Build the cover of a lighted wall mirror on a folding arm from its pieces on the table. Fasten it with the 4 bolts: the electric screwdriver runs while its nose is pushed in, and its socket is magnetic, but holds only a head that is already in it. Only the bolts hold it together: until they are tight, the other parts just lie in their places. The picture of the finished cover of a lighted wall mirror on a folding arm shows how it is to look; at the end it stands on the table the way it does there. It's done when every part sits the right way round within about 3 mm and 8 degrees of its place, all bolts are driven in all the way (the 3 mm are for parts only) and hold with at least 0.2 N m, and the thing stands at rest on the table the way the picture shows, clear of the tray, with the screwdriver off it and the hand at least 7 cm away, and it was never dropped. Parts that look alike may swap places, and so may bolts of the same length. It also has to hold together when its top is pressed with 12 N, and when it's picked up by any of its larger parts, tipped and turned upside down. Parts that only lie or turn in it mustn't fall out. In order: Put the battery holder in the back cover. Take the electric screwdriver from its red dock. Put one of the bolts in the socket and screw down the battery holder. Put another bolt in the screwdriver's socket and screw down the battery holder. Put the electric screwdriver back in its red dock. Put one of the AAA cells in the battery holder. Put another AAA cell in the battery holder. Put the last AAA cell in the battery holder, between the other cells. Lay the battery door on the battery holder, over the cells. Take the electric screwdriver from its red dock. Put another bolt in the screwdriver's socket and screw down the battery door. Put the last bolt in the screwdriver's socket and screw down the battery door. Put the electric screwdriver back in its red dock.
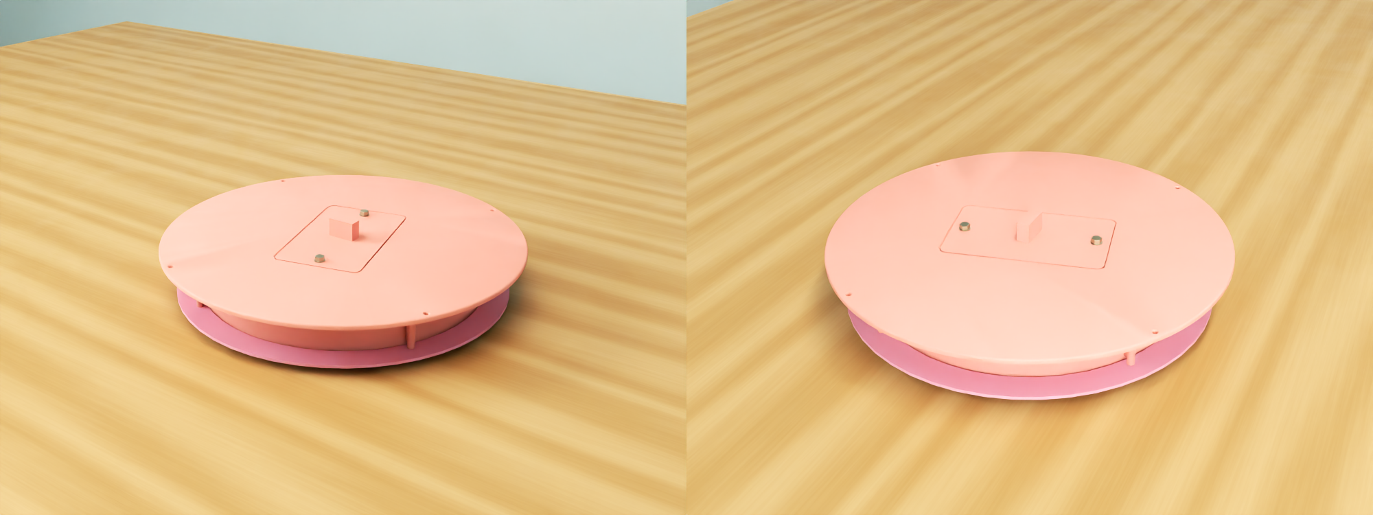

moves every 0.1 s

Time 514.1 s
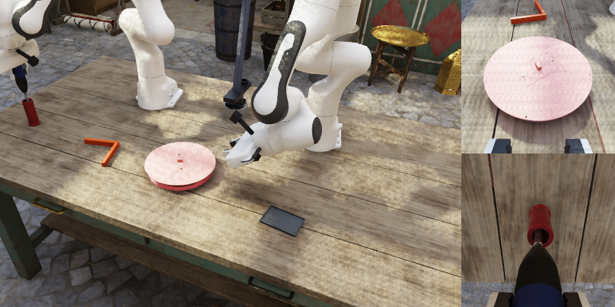C536 R308661586500600500461500408037e401549625 L501675497420548536540500592040e573551536

R500512499
hold
hold
hold
hold
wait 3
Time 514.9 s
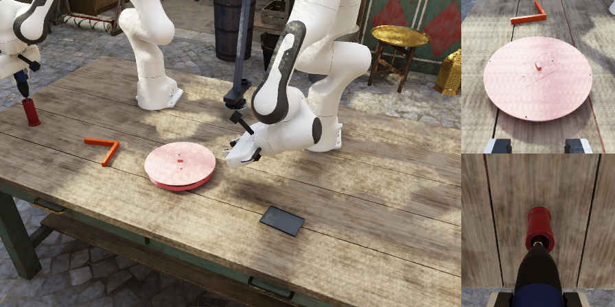C536 R308665586499600501461500408037e399549623 L501675497420548536540500592040e573551536

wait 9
R499502499
R499506497
R500508497
R500507499
R500507500
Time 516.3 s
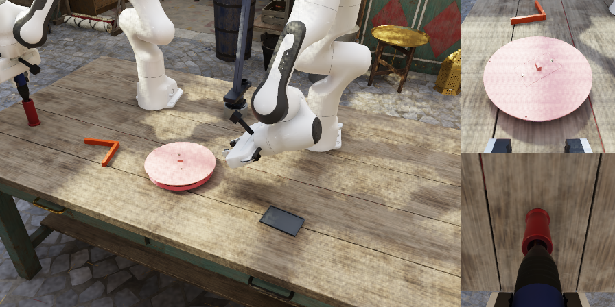C536 R308669585499600501461500408037e398550621 L501675497420548536540500591040e573551536

R500506500
R500506500
R500505500500500500521
R500505500
hold
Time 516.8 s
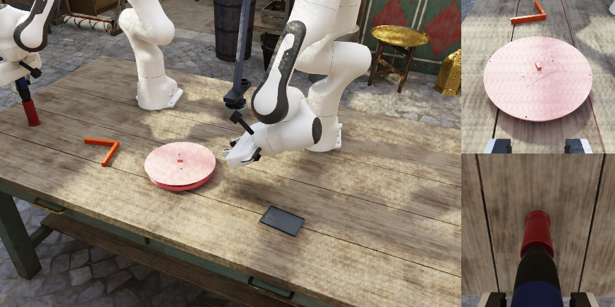C536 R307672585499600500461500408055e396551619 L501675497420548536540500591040e573551536

hold
hold
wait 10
R501498500
R501495500
R500488500
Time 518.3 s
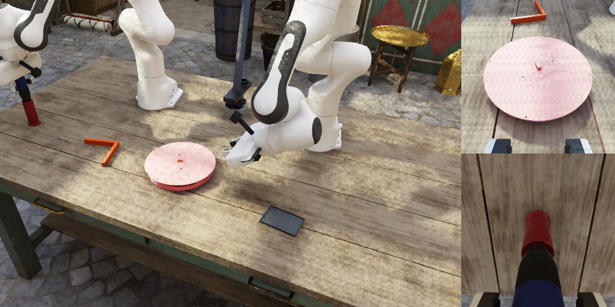C536 R308671585500600501461500408058e396551619 L501675497420548536540500591040e573551536

R500479501
R500472501
R501470501
R501473500
R501480500
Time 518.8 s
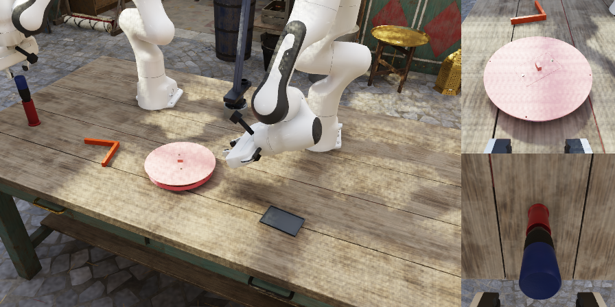C536 R308657585499600501461500408058e403548627 L501675497420548536540500592040e573551536

R500488500
R500494500
R500498500
hold
hold
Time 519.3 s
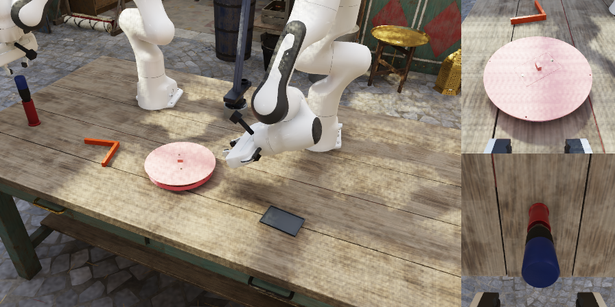C536 R308655585499600501461500408058e404548629 L501675497420548536540500591040e573551536

hold
hold
hold
hold
hold
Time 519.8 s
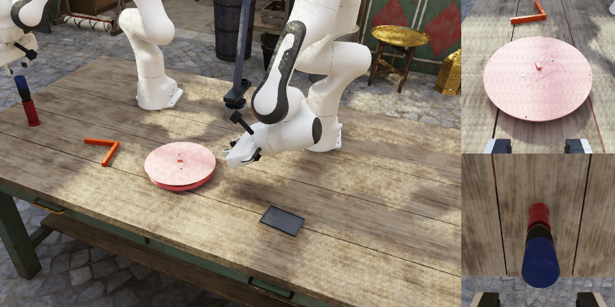C536 R308655585499600501461500408058e404548629 L501675497420548536540500591040e573551536

done
